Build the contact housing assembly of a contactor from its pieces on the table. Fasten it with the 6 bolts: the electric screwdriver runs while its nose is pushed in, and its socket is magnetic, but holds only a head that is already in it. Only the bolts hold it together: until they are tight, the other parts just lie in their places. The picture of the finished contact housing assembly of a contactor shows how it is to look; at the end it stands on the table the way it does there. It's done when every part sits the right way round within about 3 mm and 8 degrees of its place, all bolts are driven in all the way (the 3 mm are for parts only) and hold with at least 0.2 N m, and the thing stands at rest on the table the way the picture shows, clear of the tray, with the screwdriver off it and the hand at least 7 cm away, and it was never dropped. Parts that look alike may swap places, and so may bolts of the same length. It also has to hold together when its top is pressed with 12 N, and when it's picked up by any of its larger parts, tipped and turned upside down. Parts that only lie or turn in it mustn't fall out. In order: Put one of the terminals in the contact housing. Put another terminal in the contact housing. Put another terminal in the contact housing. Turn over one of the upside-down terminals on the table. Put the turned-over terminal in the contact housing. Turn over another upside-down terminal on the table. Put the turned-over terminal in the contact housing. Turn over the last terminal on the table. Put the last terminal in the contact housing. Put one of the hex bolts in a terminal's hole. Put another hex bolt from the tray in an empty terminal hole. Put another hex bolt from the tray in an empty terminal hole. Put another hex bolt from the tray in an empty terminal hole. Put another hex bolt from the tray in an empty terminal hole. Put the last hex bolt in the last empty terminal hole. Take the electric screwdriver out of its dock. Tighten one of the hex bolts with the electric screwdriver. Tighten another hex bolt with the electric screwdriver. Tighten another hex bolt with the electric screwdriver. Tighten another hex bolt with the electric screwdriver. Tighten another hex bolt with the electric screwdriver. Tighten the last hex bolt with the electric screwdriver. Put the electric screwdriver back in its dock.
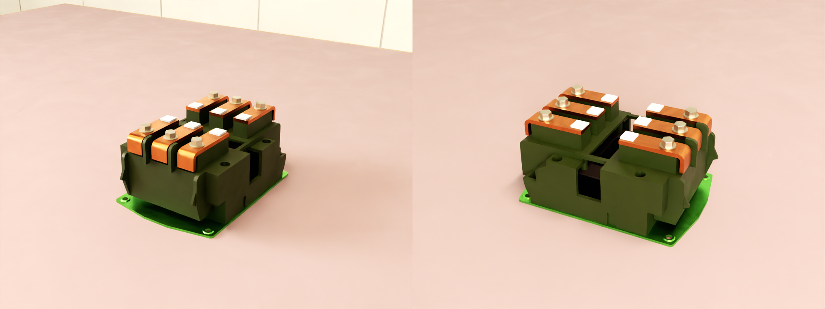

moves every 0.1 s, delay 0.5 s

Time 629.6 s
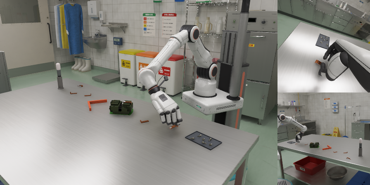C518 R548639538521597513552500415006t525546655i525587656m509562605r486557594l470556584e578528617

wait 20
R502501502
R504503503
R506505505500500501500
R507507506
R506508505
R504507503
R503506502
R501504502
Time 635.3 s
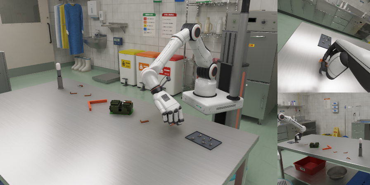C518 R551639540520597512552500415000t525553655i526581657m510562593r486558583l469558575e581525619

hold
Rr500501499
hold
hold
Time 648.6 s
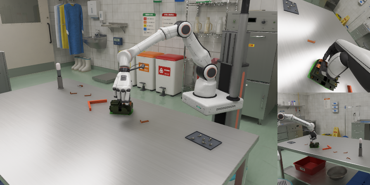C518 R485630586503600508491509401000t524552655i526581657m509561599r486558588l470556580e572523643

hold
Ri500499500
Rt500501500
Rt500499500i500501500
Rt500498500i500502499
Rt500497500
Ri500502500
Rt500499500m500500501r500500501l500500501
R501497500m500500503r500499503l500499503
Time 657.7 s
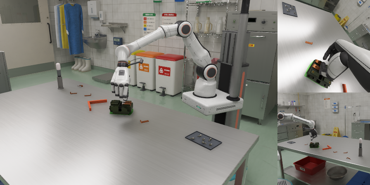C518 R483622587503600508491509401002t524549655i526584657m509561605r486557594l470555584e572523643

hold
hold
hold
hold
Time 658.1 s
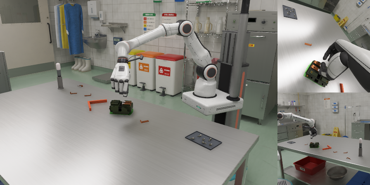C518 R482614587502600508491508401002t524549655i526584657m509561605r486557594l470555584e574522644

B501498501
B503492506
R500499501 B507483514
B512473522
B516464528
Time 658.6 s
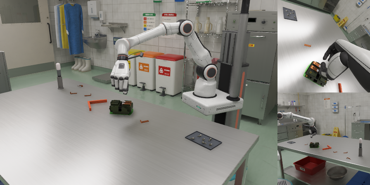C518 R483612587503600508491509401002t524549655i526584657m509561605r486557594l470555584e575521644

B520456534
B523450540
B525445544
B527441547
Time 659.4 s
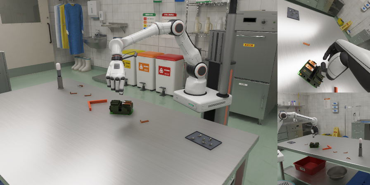C518 R474612584501600509505509401002t524549655i526584657m509561605r486557594l470555584e555521654

B524446543
B522451539
B518459532
B515468526
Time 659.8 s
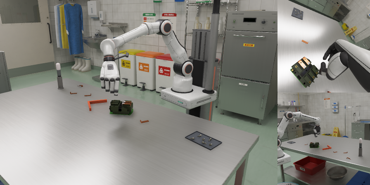C518 R465612580500600509519509402002t524549655i526584657m509561605r486557594l470555584e535521661

B511477520
B506486512
hold
hold
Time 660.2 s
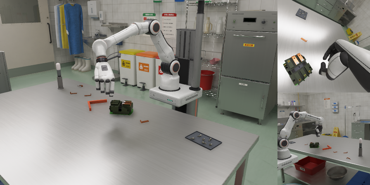C518 R459612576499600509530509405002t524549655i526584657m509561605r486557594l470555584e522521664

hold
hold
hold
hold
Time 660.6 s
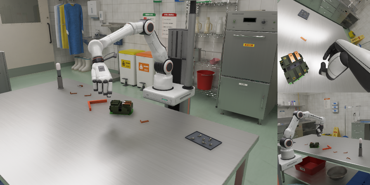C518 R456612573499600509536509407002t524549655i526584657m509561605r486557594l470555584e513521665

hold
hold
hold
hold
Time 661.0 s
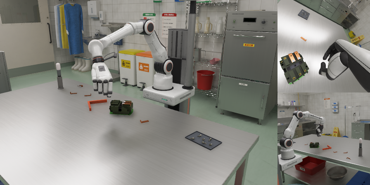C518 R456612573499600509536509407002t524549655i526584657m509561605r486557594l470555584e513521665

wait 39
R500498501
R500496502
R499494503
R498492505500501500500
R496491510500502499500t500497500i499503500
R493490516500503499500
R488491525500504499500
R482491535500506499500
R477492543500507498500
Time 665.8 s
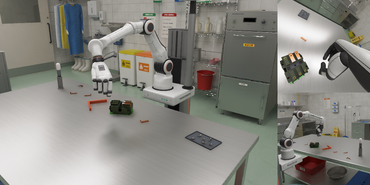C518 R456611573499600509536509407002t524549655i526584657m509561605r486557594l470555584e513521666

R475495547500508497500
R474497549500508497500
R475498548500508498500
R476499548501508498500
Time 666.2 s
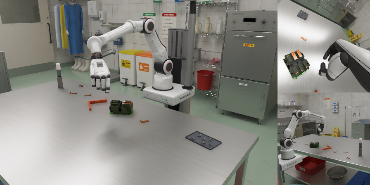C518 R452607580500600509532508406006t524547655i525587657m509562605r486557594l470555584e514519669

R476501549501508498500
R476503548501508498500
R476503547501508498500
R476504547500508498500
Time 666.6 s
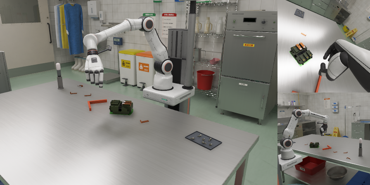C518 R442605600505600507521506402006t524546655i525587657m509562605r486557594l470555584e513517678

R476505548500508498500
R476505549500508498500
R476505548500508498500
R476505547500508498500
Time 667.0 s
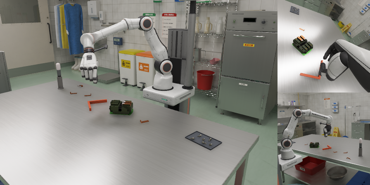C518 R430606623509599505507505400006t524546655i525587657m509562605r486557594l470555584e510516686

R476507548500508498500
R477507547500508499500
R477508548500508499500
R477508548500508499500
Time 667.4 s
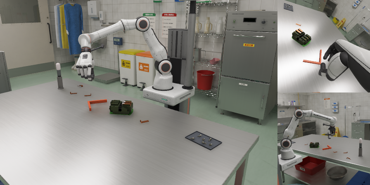C518 R419608643513599502495503400006t524546655i525587657m509562605r486557594l470555584e505518692

R477509546500508499500
R477509547500508498500
R477510547500508498500
R477512545499508499500
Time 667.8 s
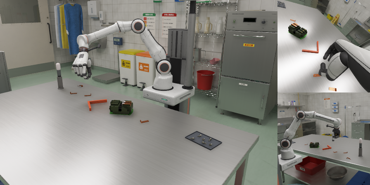C518 R408611664516599499483502402006t524546655i525587657m509562605r486557594l470555584e498523700

R477514545499508499500
R478514545500508499500
R478515544500508500500
R478517544499508500500
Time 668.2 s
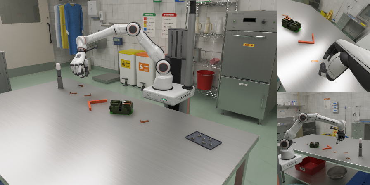C518 R397615684519598496471501404006t524546655i525587657m509562605r486557594l470555584e489530708

R478520545499507500500
R481522540499507500500
R484523532500506500500
R488523523500504500500
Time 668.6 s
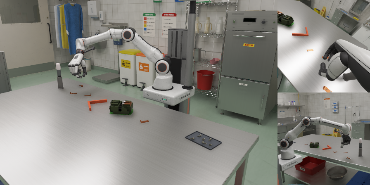C518 R387621704521597492459501409006t524546655i525587657m509562605r486557594l470555584e480542717

R493519513500502501500
R497515507
R499509502501501501500
R500506500
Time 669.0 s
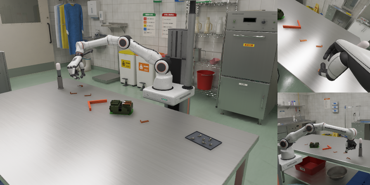C518 R378630722521597487450499414006t524546655i525587657m509562605r486557594l470555584e472560727

hold
R500499500
hold
hold
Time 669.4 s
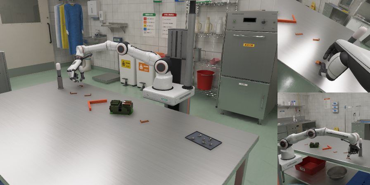C518 R375638728521597486447499415006t524546655i525587657m509562605r486557594l470555584e470567730

hold
hold
hold
hold
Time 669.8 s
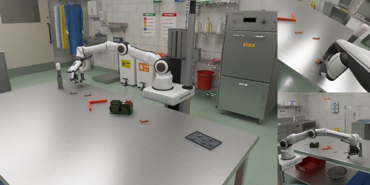C518 R374639728520597486447499415006t524546655i525587657m509562605r486557594l470555584e470567730

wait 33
R503501498
R505505495
R507508494
R507510494
R505509496
R503507498
R501504499
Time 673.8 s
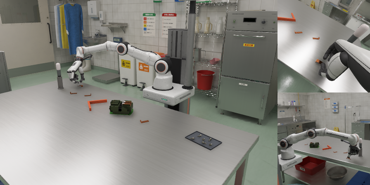C518 R375640727520597486447499415006t524546655i525587657m509562605r486557594l470555584e471565729

hold
R501499500
hold
hold
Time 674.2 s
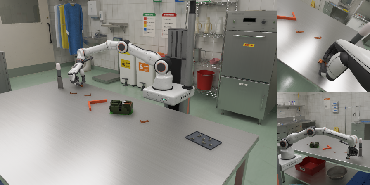C518 R377644725520597486447499415006t524546655i525587657m509562605r486557594l470555584e472562728

hold
hold
hold
Rt500504500i500497500
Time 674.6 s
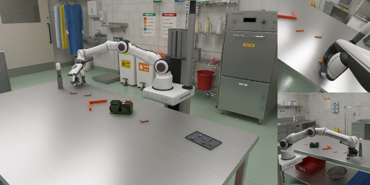C518 R377645725520597486447499415006t524546655i525587657m509562605r486557594l470555584e472562728

Rt501507500i501494500
hold
Rt500504500i501494500
Rt500499499i500498499
Rt500501498i500497498m500500498r500500498l500500498
Rt500502498i500497497m500499495r500500496l500500496
R501498499t501504498i501496498r500500496
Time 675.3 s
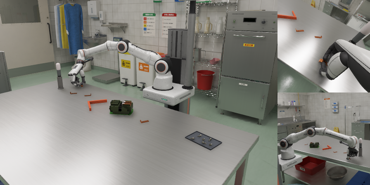C518 R377645726520597486447499415000t525552655i526582657m509562605r486557594l470555584e472562728

R501496500m500500495r500500496l501501496
R501492500t500504499m500500495r500500496l501501496
R501489500r500500496
R501486500m500501496r500501496l500501498
R501486500l499501498
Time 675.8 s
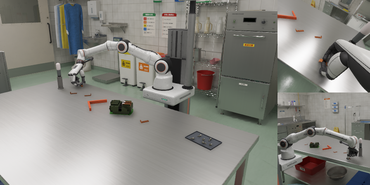C518 R377645725520597486447499415000t524551654i526581657m509561603r486557592l470555582e472562728

R501488500i501496498m500501497r500501497
R501491499m500501497r499501497l500501498
R501494499m500501497r499501497l500501498
Rm500501497r500501497l500501498
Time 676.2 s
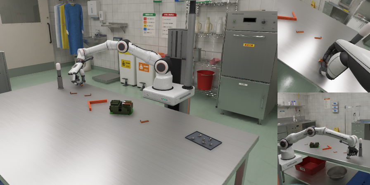C518 R377642725520597486447499416000t525552655i526581657m509561596r486557586l471556577e472561728

Rr500502498l500501498
Rm500501498r500502498
Rl500501499
hold
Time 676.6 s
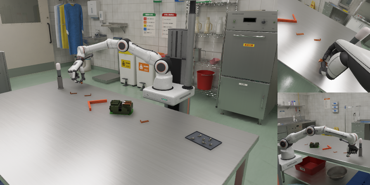C518 R377637725520597486447499415000t525552655i526581657m509563592r486559583l470558575e473560728

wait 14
Rt500504498
hold
hold
hold
hold
hold
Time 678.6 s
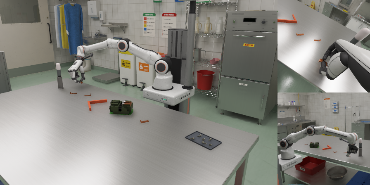C518 R377637725520597486447499415000t525552655i526581657m509564589r486561580l469560572e473560728

hold
hold
hold
Ri500495498
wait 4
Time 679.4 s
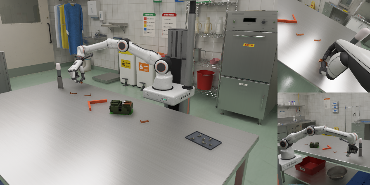C518 R377637725520597486447499415000t525552654i526581657m509564589r486561580l469560572e473560728

Rt500503499
R501497500t500502499i501497498m500499501r500500501l501499501
R501494499m500499503r500499502l501499502
R503491498500499500500t500501499m500499504r500499503l501499503
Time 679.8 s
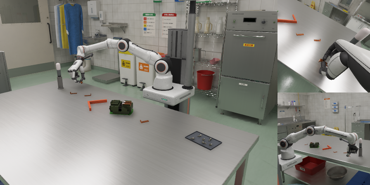C518 R377637725520597486447499415000t525552654i526581657m509564589r486561580l469560572e473560728

R505489495t500501500m500499504r500499503l500499503
R509486490500499501500i500498499m500499504r500499503l500499503
R515484484500498502500t500501500m500499504r500499503l500499503
R522482474500497502500r500499503
R528481467500497502500m500500503l501499502
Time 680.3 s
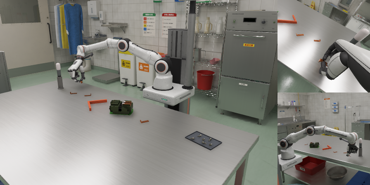C518 R377635725520597486447499415000t525552654i526580657m509563592r486560582l470559574e473559728

R532482462500496502500
R535484460499496502500i500499499r500500501
R535487460499496502500l500500501
R535488460499496502500m500500501r500500501
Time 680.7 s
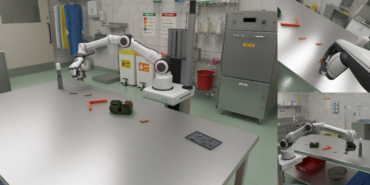C518 R382630720519597487449498414000t525551655i526580657m509562596r486559585l469557577e477551725

R536490459499495502500
R535491461499495501500
R535492460499496501500
R536493459499496502500
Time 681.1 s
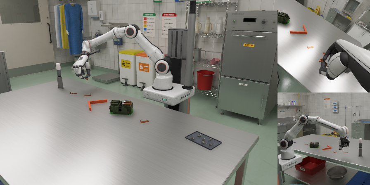C518 R397623702515598488454496411000t525551655i526580657m509562598r486558587l470557579e492529715

R536494459499495502500
R536494459499495502500
R536495458499496502500
R536495458499496502500
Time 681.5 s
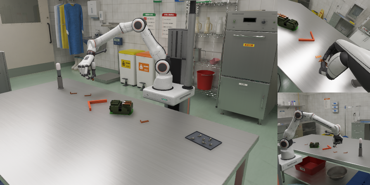C518 R413619684512599488460494408000t525551655i526581657m509562599r486558588l470557579e506518707

R536496459498495502500
R536496459498495502500
R535497461498496502500
R536498460498496502500
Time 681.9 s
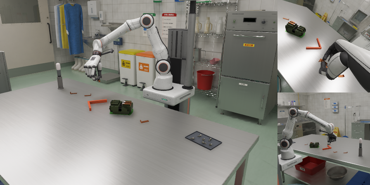C518 R428617666509599489466492406000t525551655i526581657m509562599r486558588l470557579e521511701

R535499460498496502500
R534499460498496502500
R535500459498496502500
R535501459498496502500
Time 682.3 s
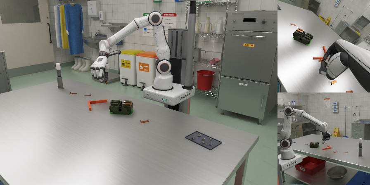C518 R442616651506599488473490404000t525551655i526581657m509562599r486558588l470557579e531508698

R535502460498495502500
R535503460497495502500
R534504459497496502500
R533506461497496502500
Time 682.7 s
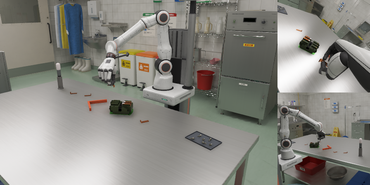C518 R457616633504599487479488403000t525551655i526581657m509562599r486558588l470557579e542507697

R530508465497496502500
R525509471498497502500
R517509480498498501500
R511509487
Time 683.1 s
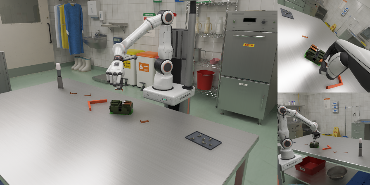C518 R472618616502599486486486402000t525551655i526580657m509562599r486558588l470557579e549507699

R505508494498500500500
R501505497
R500502499
hold
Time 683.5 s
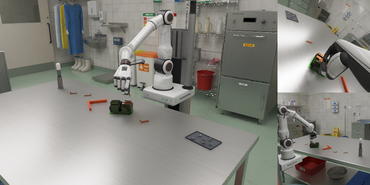C518 R485622601499599485492485402000t525551655i526581657m509562599r486558588l470557579e549507699

hold
hold
hold
hold
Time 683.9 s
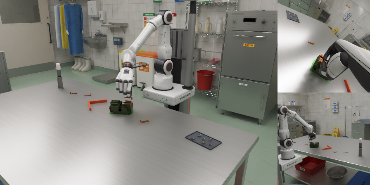C518 R487625599499599484492484402000t525551655i526580657m509562599r486558588l470557579e547507697

hold
hold
hold
hold
Rt500502499
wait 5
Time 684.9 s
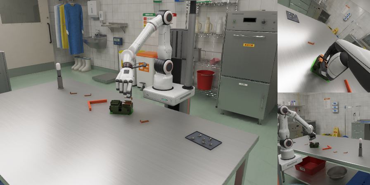C518 R487625599499599483492483402000t525551655i526580657m509562599r486558588l470557579e547507697

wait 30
R500500501500499500500
R500502501500498501500
R500503500500497502500
R500506500500496502500
R500507501501496501500
R500507501
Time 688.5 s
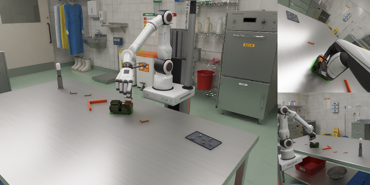C518 R487625599499599483492483402000t525552654i526581657m509562599r486558588l470557579e547507697

R500505500
hold
hold
R500499501
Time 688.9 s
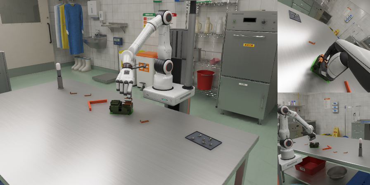C518 R487627598498599483496483401000t525552654i526581657m509562599r486558588l470557579e546507696

hold
hold
hold
hold
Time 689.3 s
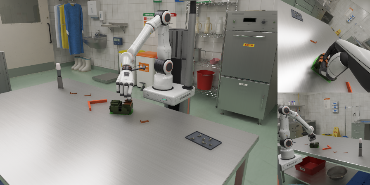C518 R487629599498599484498484401000t525552654i526581657m509562599r486558588l470557579e544507695

hold
hold
Rt499501500
hold
hold
Rt500501499
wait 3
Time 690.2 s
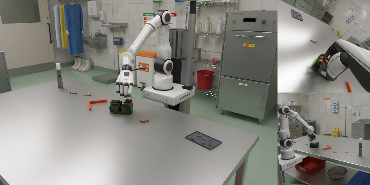C518 R486629599498599484498484401000t525552655i526581657m509562599r486558588l470557579e544507695

hold
hold
hold
hold
